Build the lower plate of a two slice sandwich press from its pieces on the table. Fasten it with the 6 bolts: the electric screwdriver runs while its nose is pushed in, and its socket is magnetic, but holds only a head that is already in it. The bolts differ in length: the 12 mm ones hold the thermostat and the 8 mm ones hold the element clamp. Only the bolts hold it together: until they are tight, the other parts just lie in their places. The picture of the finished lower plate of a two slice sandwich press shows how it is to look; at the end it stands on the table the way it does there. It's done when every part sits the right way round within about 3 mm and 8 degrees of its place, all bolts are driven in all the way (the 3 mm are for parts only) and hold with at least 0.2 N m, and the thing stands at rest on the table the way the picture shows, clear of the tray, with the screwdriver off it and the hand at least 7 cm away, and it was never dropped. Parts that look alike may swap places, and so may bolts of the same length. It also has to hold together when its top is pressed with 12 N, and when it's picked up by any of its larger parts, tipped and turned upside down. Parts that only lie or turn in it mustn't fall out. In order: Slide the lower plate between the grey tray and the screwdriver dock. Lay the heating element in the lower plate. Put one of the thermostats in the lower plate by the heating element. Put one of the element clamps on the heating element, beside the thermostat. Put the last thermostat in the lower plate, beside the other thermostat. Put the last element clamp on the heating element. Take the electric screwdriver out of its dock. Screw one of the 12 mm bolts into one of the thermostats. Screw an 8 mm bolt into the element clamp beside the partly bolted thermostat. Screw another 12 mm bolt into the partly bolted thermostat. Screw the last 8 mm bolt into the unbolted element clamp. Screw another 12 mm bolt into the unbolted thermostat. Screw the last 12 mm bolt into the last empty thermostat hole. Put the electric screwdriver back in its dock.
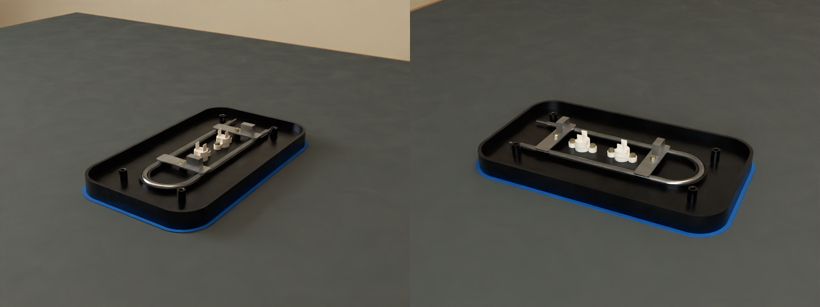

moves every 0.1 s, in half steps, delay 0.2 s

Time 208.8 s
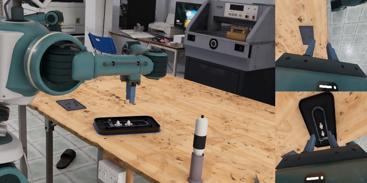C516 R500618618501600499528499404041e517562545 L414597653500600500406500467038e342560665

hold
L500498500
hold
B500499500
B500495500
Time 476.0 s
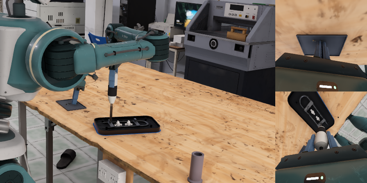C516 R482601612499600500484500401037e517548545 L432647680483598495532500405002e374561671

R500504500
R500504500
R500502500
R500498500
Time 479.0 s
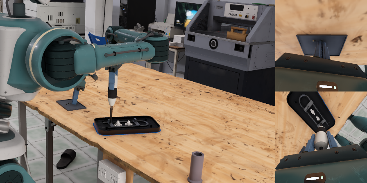C516 R482604612499600500484500401037e517550546 L432647680483598495532500405002e374561671

hold
hold
hold
hold
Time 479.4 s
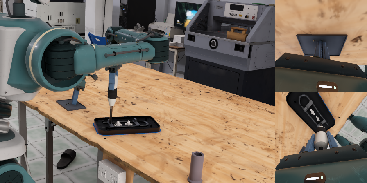C516 R482604612499600500484500401037e517550546 L432647680483598495532500405002e374561671

hold
R499500502
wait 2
R498500499
hold
R499500497
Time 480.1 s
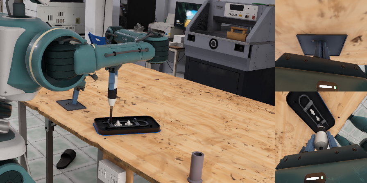C516 R482604612499600500484499401037e517550546 L432647680483598495532500405002e374561671

R502500497
hold
R503500499
R503500502
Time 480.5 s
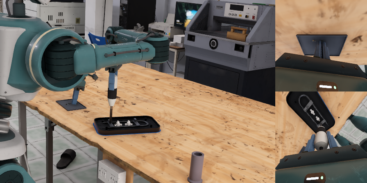C516 R482604612499600500484500401037e517550545 L432647680483598495532500405002e374561671

hold
R501498503
R498498503
hold
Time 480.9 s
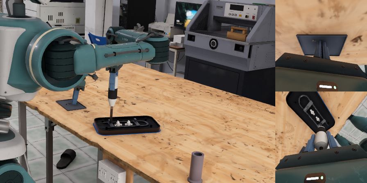C516 R482604612498600500484499401037e517550545 L432647680483598495532500405002e374561671

R497500501
R498500499
hold
R500500500
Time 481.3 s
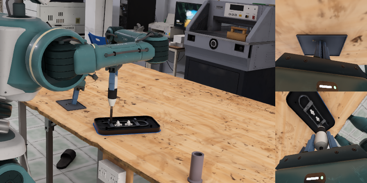C516 R482604612499600499484499401037e517550546 L432647680483598495532500405002e374561671

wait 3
R500502500
R500504500
R500506500
R500508500
hold
hold
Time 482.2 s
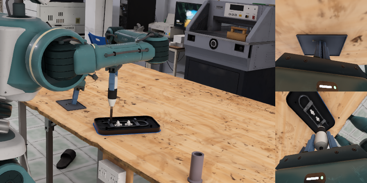C516 R482604612499600500484500401037e517550546 L432647680483598495532500405002e374561671

R500506500
hold
R500508500
hold
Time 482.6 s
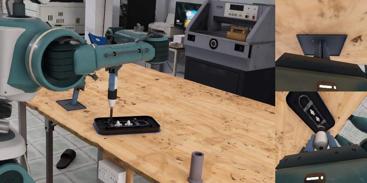C516 R482605612499600500484500401037e517550546 L432647680483598495532500405002e374561671

hold
hold
R500508500
hold
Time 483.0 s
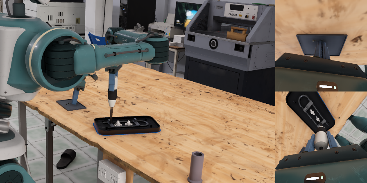C516 R482605612499600500484500401037e517550546 L432647680483598495532500405002e374561671

hold
hold
hold
R500508500
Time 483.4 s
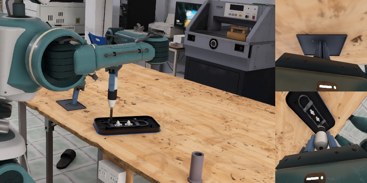C516 R482605612499600500484500401037e517551546 L432647680483598495532500405002e374561671

hold
hold
hold
R500508500
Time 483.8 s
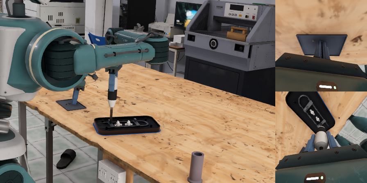C516 R482605612499600500484500401037e517551546 L432647680483598495532500405002e374561671

hold
hold
hold
R500508500
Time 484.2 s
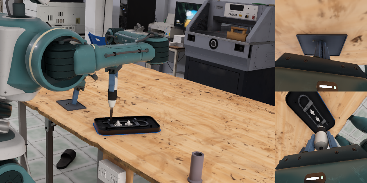C516 R482605612499600500484500401037e517551546 L432647680483598495532500405002e374561671

hold
hold
R500508500
hold
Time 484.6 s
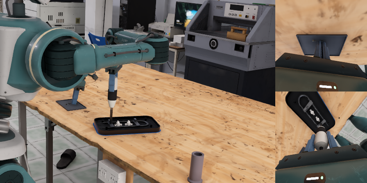C516 R482606612499600500484500401037e517551546 L432647680483598495532500405002e374561671

hold
hold
R500508500
hold
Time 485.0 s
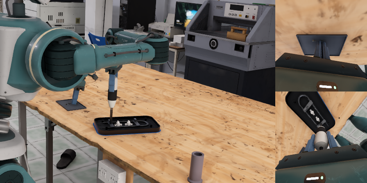C516 R482606612499600500484500401037e517551546 L432647680483598495532500405002e374561671

hold
R500508500
hold
hold
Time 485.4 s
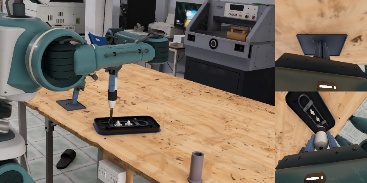C516 R482606612499600500485500401037e517551546 L432647680483598495532500405002e374561671

hold
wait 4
Re502562501
Le500500500
R500510500
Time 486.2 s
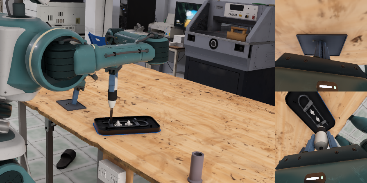C516 R482606612499600500484500401037e517551546 L432647680483598495532500405002e374561671

hold
hold
hold
hold
